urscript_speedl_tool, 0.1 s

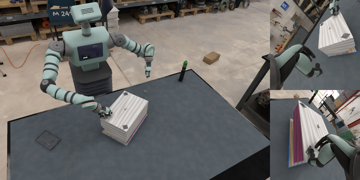R -145 984 766, -1 100 0, 96 1 27, 11, tips 14 23 91, 14 56 91, 6 36 62. L 134 880 1082, 0 100 0, -10 0 99, 12, tips 14 -22 91, 15 -57 92, 5 -36 62. Base. Camera 1151, 4 69 72, 100 -5 0

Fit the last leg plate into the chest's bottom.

speedl(in_tool([-0.009, -0.001, -0.017, 0.00, 0.00, 0.00]), a=5) # right
rq_move(220) # right
set_thumb([0.000, 0.000, 0.000]) # right
set_index([0.000, 0.000, 0.000]) # right
set_middle([0.000, 0.000, 0.000]) # right
speedl(in_tool([0.000, 0.000, 0.000, 0.00, 0.00, 0.00]), a=5) # left
rq_move(219) # left
set_thumb([0.000, 0.000, 0.000]) # left
set_index([0.000, 0.000, 0.000]) # left
set_middle([0.000, 0.000, 0.000]) # left
set_base([0.000, 0.000, 0.00])
